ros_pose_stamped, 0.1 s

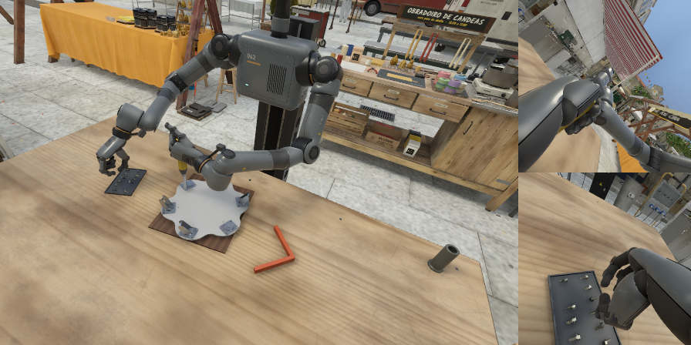R 612 -339 47, 7 13 -99, 95 -31 2, 2, tips 18 33 108, 25 59 109, 6 44 75, -13 40 67. L 473 -135 230, -71 -69 14, -71 69 -15, 0, tips 69 -94 79, 25 -44 77, 6 -41 74, -13 -38 70. Camera 1036 405 690, -72 -30 -63, -46 88 11
right_pose: {position: {x: 0.6117, y: -0.3390, z: 0.0471}, orientation: {x: -0.808, y: -0.585, z: -0.064, w: 0.033}}
right_gripper: {position: 0.0018}
right_thumb: {thumb_x: 0.0175, thumb_y: 0.0331, thumb_z: 0.1078}
right_index: {index_x: 0.0250, index_y: 0.0593, index_z: 0.1094}
right_middle: {middle_x: 0.0056, middle_y: 0.0436, middle_z: 0.0750}
right_ring: {ring_x: -0.0131, ring_y: 0.0398, ring_z: 0.0670}
left_pose: {position: {x: 0.4733, y: -0.1352, z: 0.2300}, orientation: {x: 0.201, y: -0.624, z: 0.337, w: 0.676}}
left_gripper: {position: 0.0000}
left_thumb: {thumb_x: 0.0691, thumb_y: -0.0938, thumb_z: 0.0793}
left_index: {index_x: 0.0245, index_y: -0.0437, index_z: 0.0767}
left_middle: {middle_x: 0.0056, middle_y: -0.0414, middle_z: 0.0740}
left_ring: {ring_x: -0.0128, ring_y: -0.0380, ring_z: 0.0702}

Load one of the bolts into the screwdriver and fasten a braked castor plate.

right_pose: {position: {x: 0.6141, y: -0.3453, z: 0.0301}, orientation: {x: -0.822, y: -0.564, z: -0.072, w: 0.032}}
right_gripper: {position: 0.0016}
right_thumb: {thumb_x: 0.0176, thumb_y: 0.0331, thumb_z: 0.1078}
right_index: {index_x: 0.0252, index_y: 0.0593, index_z: 0.1094}
right_middle: {middle_x: 0.0056, middle_y: 0.0437, middle_z: 0.0744}
right_ring: {ring_x: -0.0134, ring_y: 0.0398, ring_z: 0.0671}
left_pose: {position: {x: 0.4750, y: -0.1339, z: 0.2245}, orientation: {x: 0.202, y: -0.620, z: 0.337, w: 0.679}}
left_thumb: {thumb_x: 0.0669, thumb_y: -0.0947, thumb_z: 0.0789}
left_index: {index_x: 0.0246, index_y: -0.0440, index_z: 0.0728}
left_middle: {middle_x: 0.0056, middle_y: -0.0432, middle_z: 0.0687}
left_ring: {ring_x: -0.0129, ring_y: -0.0394, ring_z: 0.0654}
